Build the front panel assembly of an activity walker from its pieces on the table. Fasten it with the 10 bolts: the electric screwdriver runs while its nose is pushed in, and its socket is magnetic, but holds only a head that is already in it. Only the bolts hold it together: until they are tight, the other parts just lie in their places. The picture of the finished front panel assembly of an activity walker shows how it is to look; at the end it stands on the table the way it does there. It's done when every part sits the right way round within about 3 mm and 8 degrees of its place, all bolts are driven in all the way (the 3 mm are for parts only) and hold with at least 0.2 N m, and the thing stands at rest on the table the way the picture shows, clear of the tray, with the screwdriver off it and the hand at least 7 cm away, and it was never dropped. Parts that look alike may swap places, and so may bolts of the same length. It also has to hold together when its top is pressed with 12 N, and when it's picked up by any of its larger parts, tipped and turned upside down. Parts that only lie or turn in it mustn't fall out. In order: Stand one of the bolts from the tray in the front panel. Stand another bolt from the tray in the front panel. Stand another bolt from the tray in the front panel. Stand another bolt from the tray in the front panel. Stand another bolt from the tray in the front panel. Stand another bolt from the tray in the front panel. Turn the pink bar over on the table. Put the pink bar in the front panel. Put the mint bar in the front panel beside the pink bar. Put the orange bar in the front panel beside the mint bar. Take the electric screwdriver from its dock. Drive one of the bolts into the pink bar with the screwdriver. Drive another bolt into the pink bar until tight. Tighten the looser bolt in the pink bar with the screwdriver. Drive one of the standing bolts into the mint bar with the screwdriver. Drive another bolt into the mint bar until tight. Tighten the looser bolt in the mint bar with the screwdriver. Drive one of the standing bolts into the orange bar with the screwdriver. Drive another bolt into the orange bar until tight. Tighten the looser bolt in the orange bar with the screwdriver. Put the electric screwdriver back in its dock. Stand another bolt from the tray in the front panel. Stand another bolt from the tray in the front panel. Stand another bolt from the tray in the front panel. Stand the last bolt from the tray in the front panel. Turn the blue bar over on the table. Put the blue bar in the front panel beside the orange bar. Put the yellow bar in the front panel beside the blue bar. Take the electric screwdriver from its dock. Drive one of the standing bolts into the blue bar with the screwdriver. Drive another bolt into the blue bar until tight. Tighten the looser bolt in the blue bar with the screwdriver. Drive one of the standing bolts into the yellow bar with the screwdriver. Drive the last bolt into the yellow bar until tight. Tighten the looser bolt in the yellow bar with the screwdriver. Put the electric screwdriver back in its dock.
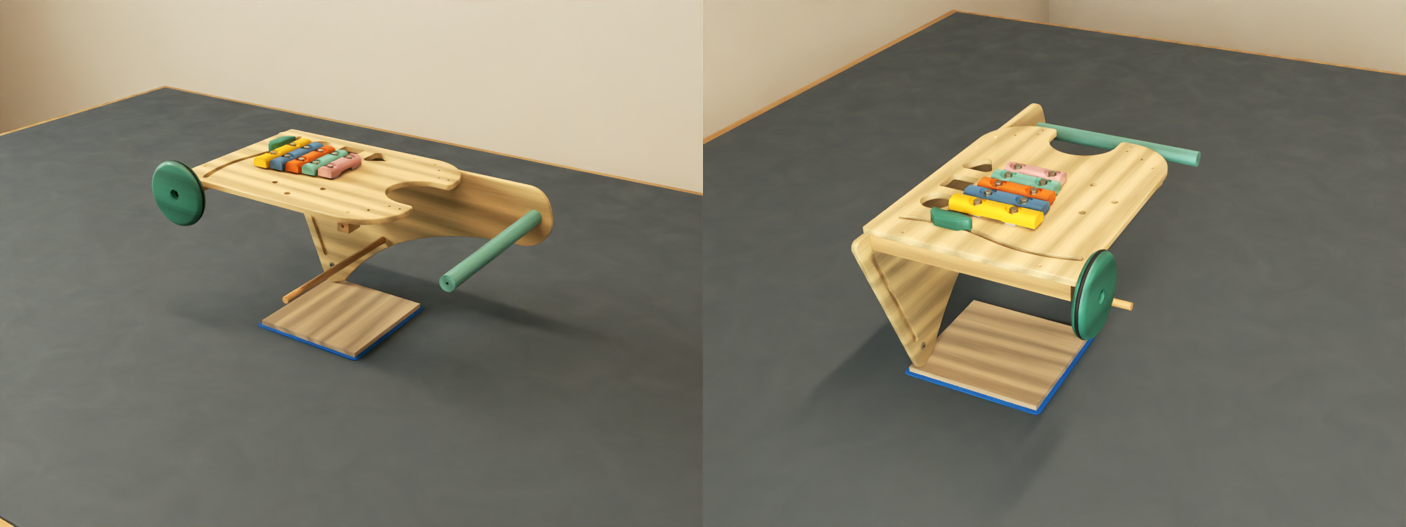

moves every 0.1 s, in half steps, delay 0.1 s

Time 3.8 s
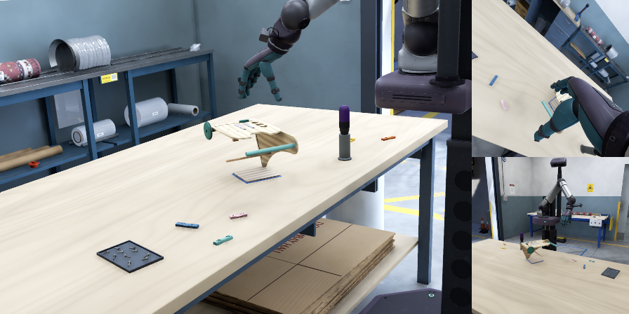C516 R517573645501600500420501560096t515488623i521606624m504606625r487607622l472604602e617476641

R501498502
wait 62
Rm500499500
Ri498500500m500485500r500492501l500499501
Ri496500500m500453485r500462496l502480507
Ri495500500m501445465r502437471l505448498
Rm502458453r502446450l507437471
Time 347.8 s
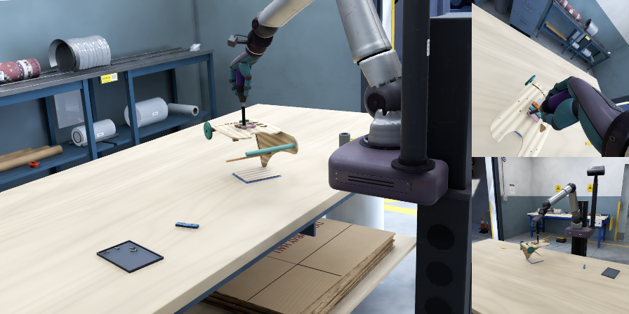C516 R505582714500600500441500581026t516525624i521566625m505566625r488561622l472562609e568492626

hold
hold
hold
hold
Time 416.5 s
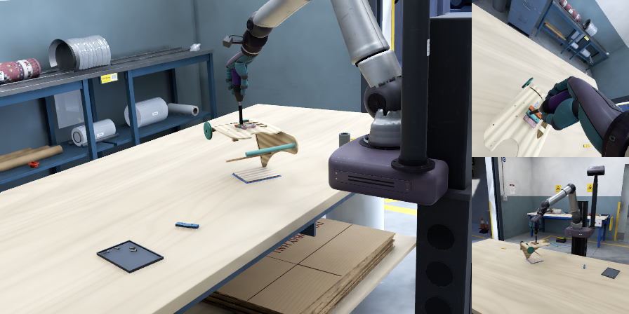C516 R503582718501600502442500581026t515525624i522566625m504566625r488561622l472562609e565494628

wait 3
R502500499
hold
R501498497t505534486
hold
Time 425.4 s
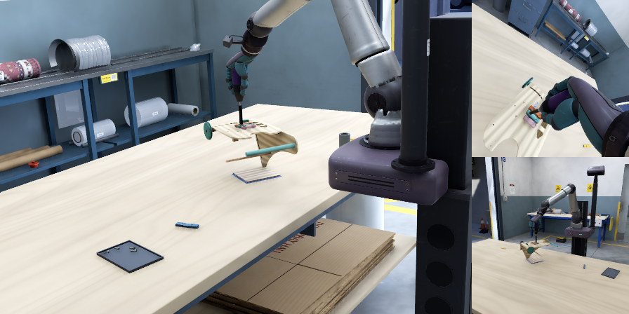C516 R503582717501600502442500581026t516525624i522566625m504566625r488561622l472562609e565493628

R504498499
hold
R503498501
hold
R500498500
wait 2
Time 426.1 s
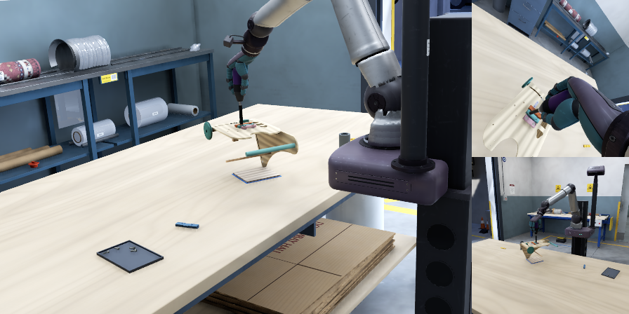C516 R503582718501600502442500581026t516525624i522566625m504566625r488561622l472562609e565493628

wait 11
Ri498479493
R502498499
hold
Ri499479492
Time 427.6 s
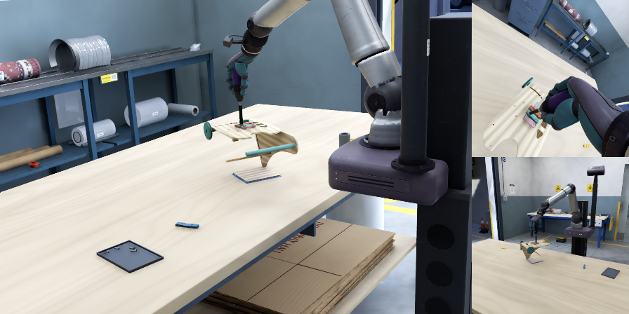C516 R503582718501600502442500581026t516525624i521566626m504566625r488561622l472562609e565493628

hold
R503498501t503534487
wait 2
R502498499
R501498497
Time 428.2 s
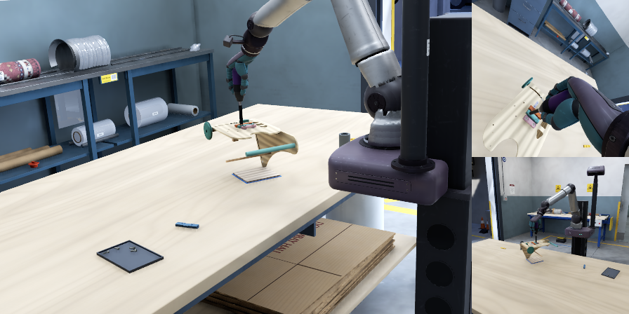C516 R503582718501600501442500581026t516525624i521566625m504566625r488561622l472562609e565493628

hold
hold
hold
hold
hold
Rt503534487
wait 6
Rt502534487
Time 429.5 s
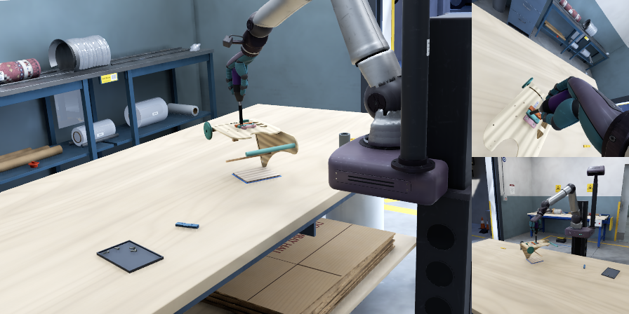C516 R503582717501600502442499581026t516525624i521566625m504566625r488561622l472562609e565493628

hold
R503500498
Rt503534487
R504498499
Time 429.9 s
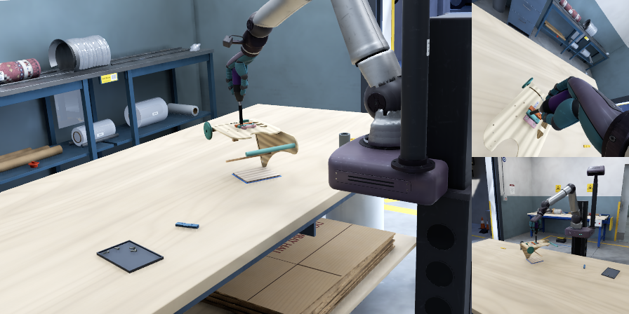C516 R503582717501600502442499581026t515525624i521566625m504566625r488561622l472562609e565493628

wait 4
R502498499
R499498498
hold
hold
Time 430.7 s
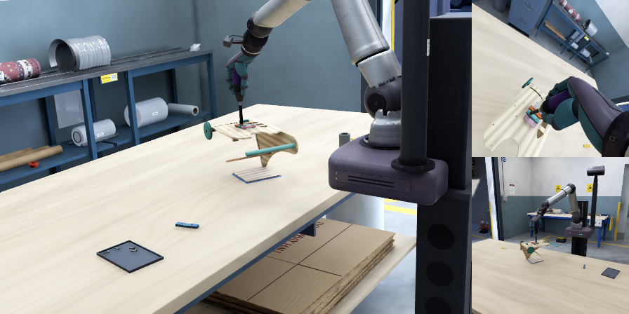C516 R503582717501600502442499581026t515525624i521566625m504566625r488561622l472562609e565493628

Rt504534487
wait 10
R503498501
hold
R506498501
hold
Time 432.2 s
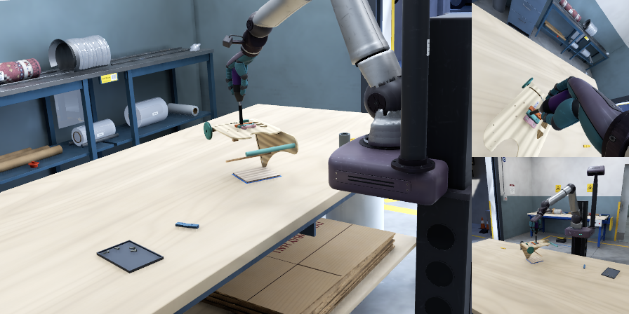C516 R503582717501600502442500581026t515525624i521566625m504566625r488561622l472562609e565493628

hold
hold
hold
R502498499
hold
R501498497
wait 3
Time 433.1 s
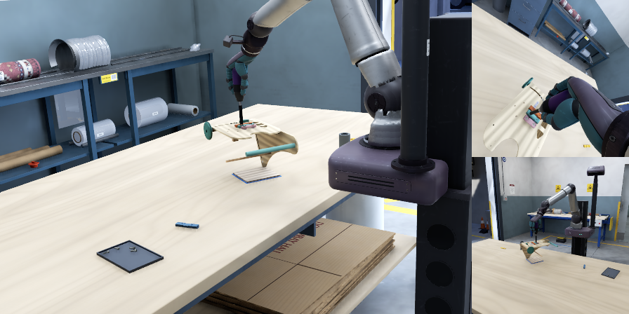C516 R503582717501600502442499581026t515525624i521566625m504566625r488561622l472562609e565493628

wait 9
R503500501
R501502502
R501504502
R500506500
R502508499
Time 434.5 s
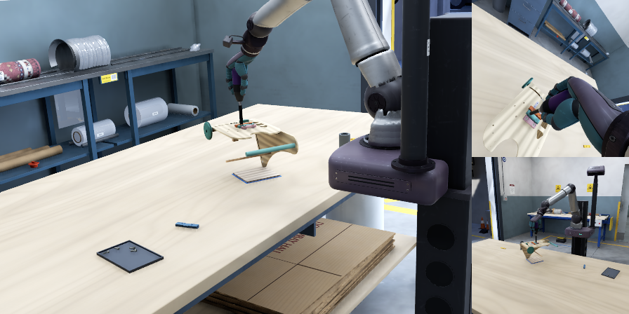C516 R503582718501600502442499581026t515525624i521566625m504566625r488561622l472562609e565494628

R502508499
R502510499i499480493
hold
R502508499
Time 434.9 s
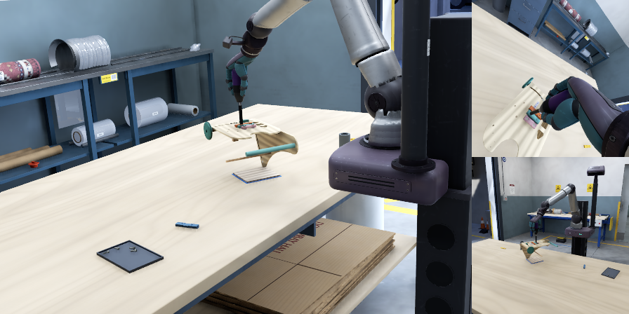C516 R502583718501600502442499581026t515525624i521566625m504566625r488561622l472562609e565494629

hold
hold
hold
R504508499
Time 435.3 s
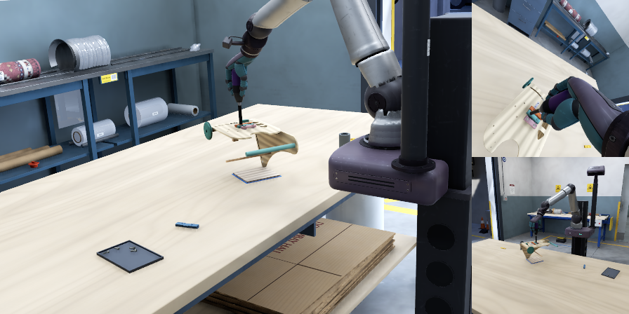C516 R502583718501600502442499581026t515525624i521566625m504566625r488561622l472562609e564494629

hold
R504510499
R504510499
hold
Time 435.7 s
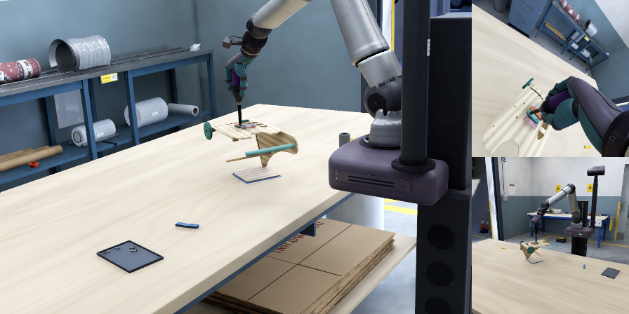C516 R502583718501600502442499581026t515525624i521566625m504566625r488561622l472562609e565494629

R503498501500500500500
hold
hold
hold
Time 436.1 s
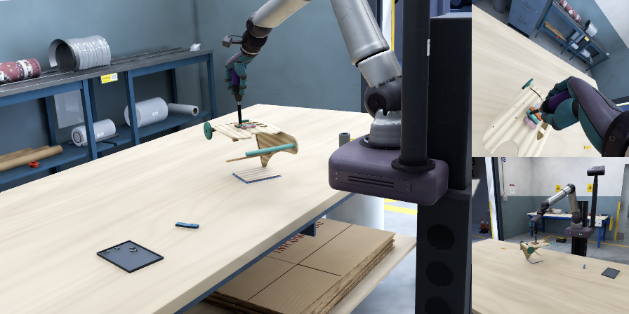C516 R502582718501600502442499581026t515525624i521566625m504566625r488561622l472562609e565494629

hold
hold
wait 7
R506504498
R506506498
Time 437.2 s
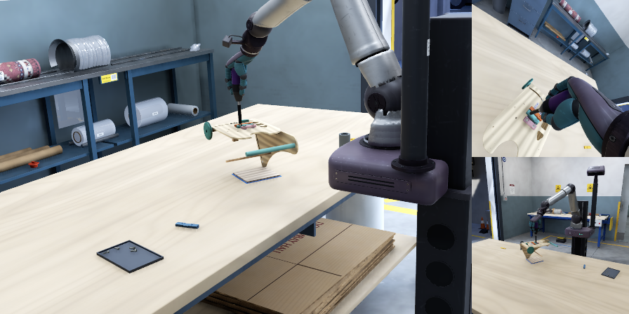C516 R502582718501600502442499581026t515525624i521566625m504566625r488561622l472562609e565494629

R506504498
R505498497499500498500
R505492497
R505484497
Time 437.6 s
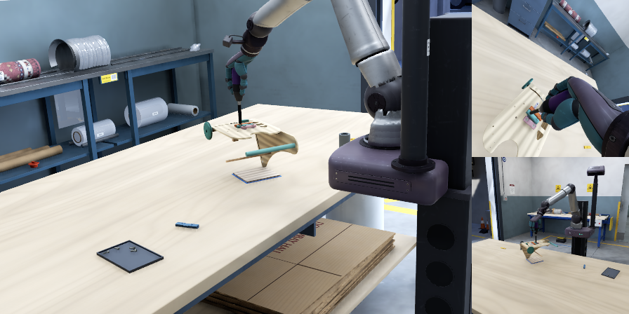C516 R502582718501600501441499581026t515525624i521566625m504566625r488561622l472562609e565494629

R504478499
R503472501
R502476499
R502484499
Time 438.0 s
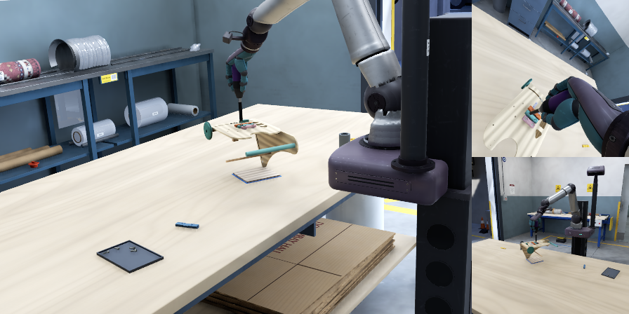C516 R503579718501600501442500581026t515525624i521566625m504566625r488561622l472562609e566493628

hold
hold
hold
hold
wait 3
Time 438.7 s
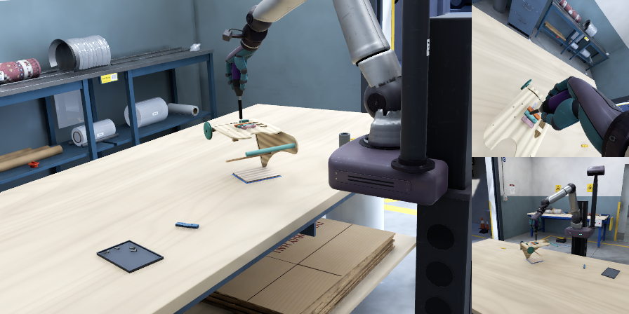C516 R503578718501600501442500581026t515525624i521566625m504566625r488561622l472562609e566493627

hold
hold
hold
hold
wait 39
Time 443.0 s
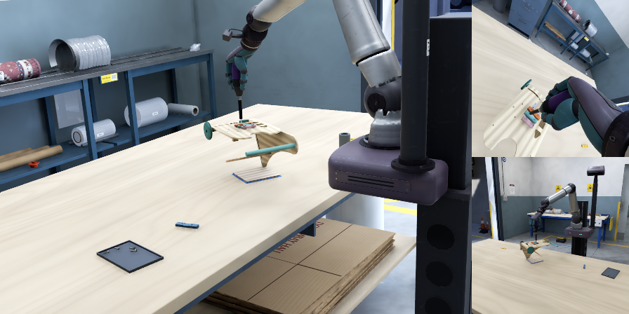C516 R503578718501600501442500581026t515525624i521566625m504566625r488561622l472562609e566493627

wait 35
Rt503534487
hold
hold
hold
hold
hold
hold
hold
hold
hold
hold
hold
hold
hold
hold
hold
hold
hold
hold
hold
hold
hold
hold
hold
hold
hold
hold
hold
hold
hold
hold
hold
hold
hold
hold
R503494501
R501490502502500499500
R502490503
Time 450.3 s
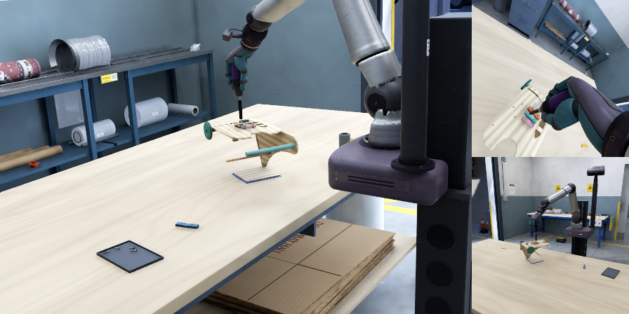C516 R503578718501600501442500581026t515525624i521566625m504566625r488561622l472562609e566493627

R501492502
hold
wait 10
R503500498
R504506495
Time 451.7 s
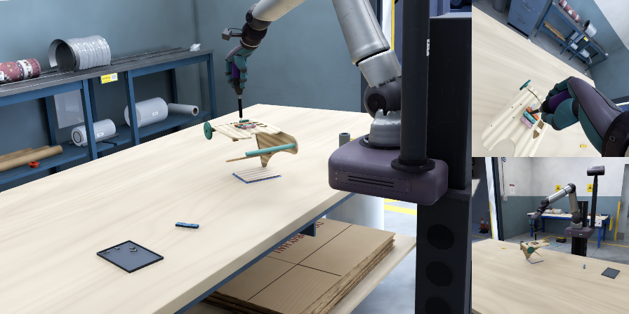C516 R503577718502600502442500581026t515525624i521566625m504566625r488561622l472562609e566493627

R506512494
R503512493
R502510496
R501506497
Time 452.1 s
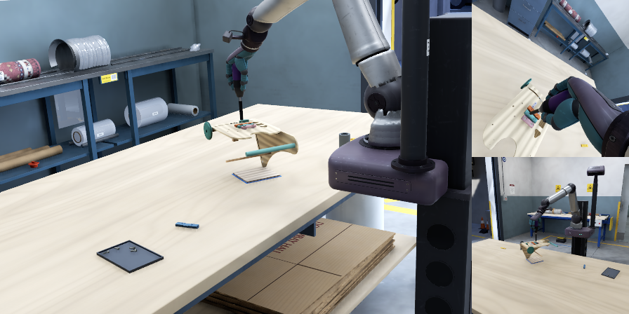C516 R503579717502600502442500581026t515525624i521566625m504566625r488561622l472562609e566493627

R502504499
R503502498
R503502498
hold
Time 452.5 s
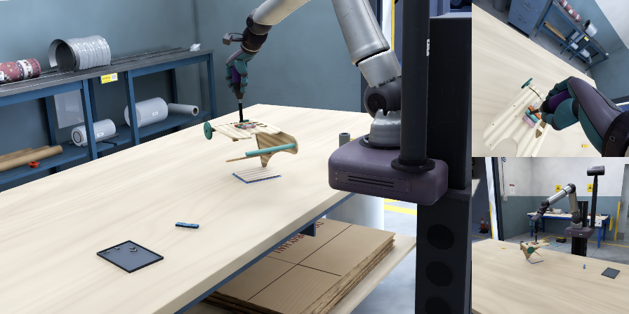C516 R503580717502600502442499581026t515525624i521566625m504566625r488561622l472562609e565493627

hold
R503500501
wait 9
R502498499
R500498500
hold
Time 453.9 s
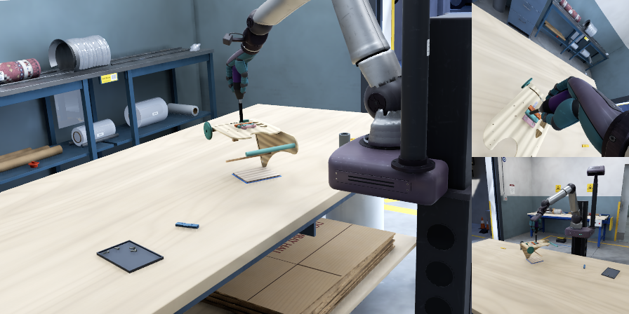C516 R503580717502600502442499581026t515525624i521566625m504566625r488561622l472562609e565493628

R498498501
hold
hold
R502498499
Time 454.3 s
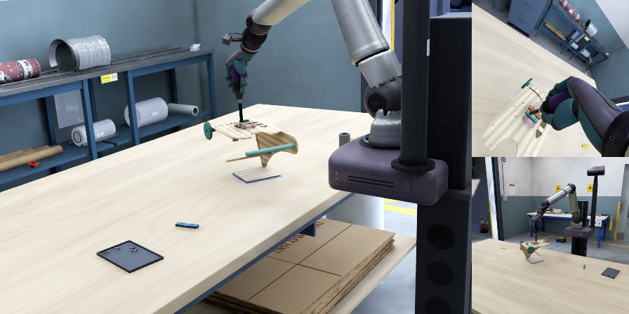C516 R503580717502600502442500581026t515525624i521566625m504566625r488561622l472562609e565493628

hold
R504498499
hold
hold
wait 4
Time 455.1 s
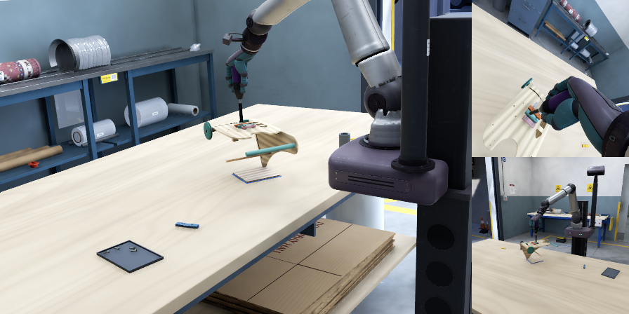C516 R503580718502600502442500581026t515525624i521566625m504566625r488561622l472562609e565493628

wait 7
R502500499
R499500498
hold
R497500499
hold
hold
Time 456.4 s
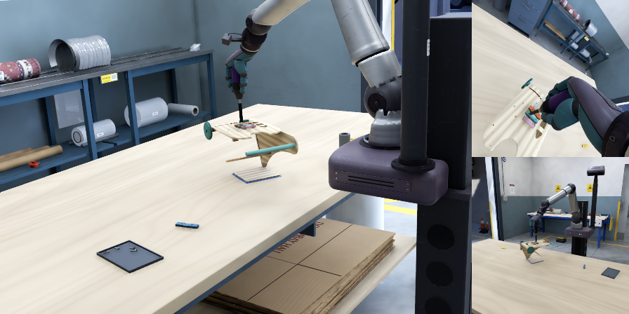C516 R502580717502600502442500581026t515525624i521566625m504566625r488561622l472562609e565493628

hold
hold
hold
hold
R503500501
hold
hold
hold
R502500499
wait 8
R502498499
R501498497
hold
R499498498
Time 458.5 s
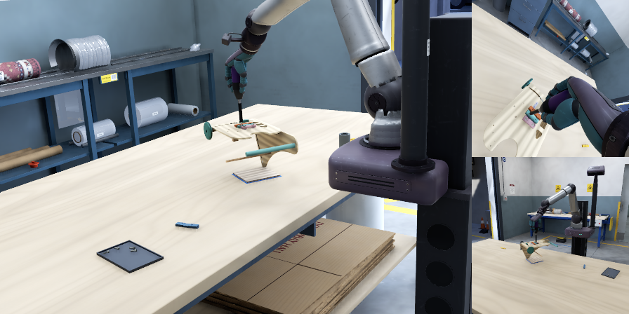C516 R502580717502600502442500581026t515525624i521566625m504566625r488561622l472562609e565493628

hold
hold
hold
hold
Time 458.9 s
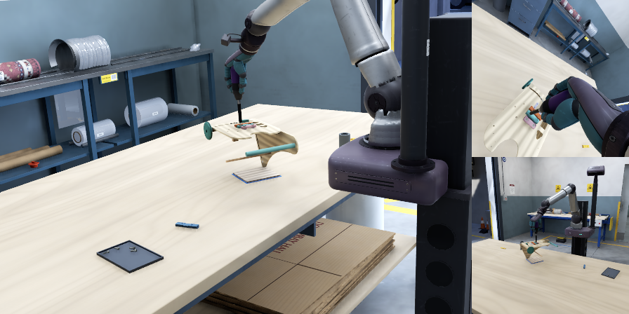C516 R502581717502600502442500581026t515525624i521566625m504566625r488561622l472562609e565493628

R504496499
R504498499
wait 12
R504500499
R506502498
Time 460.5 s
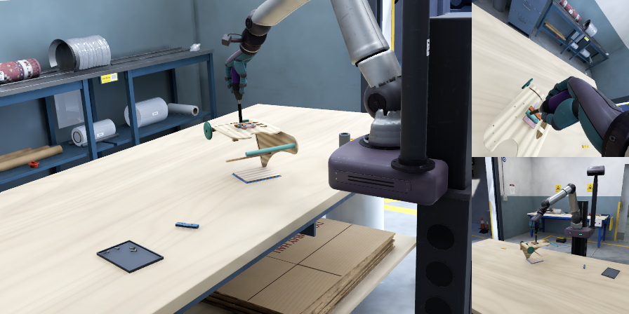C516 R502581717502600502442500581026t515525624i521566625m504566625r488561622l472562609e565493628

R508504497
R505502497
R502500499
R500500500
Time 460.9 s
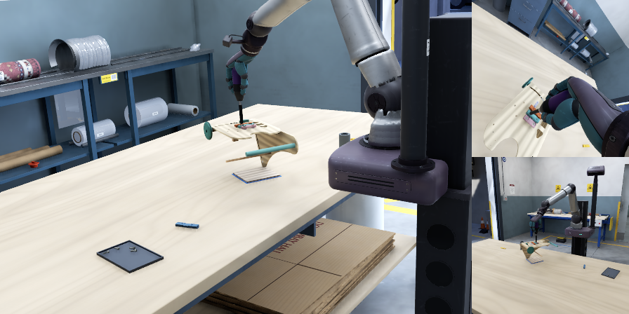C516 R503582717502600502442500581026t515525624i521566625m504566625r488561622l472562609e565493628

hold
R503498498
hold
R506498498
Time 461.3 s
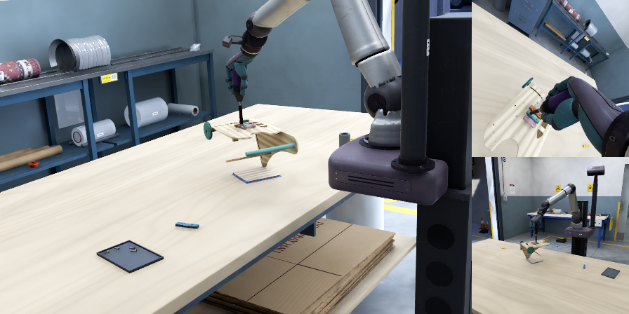C516 R503582717502600502442500581026t515525624i521566625m504566625r488561622l472562609e565493628

R503498501
hold
R500498500
hold
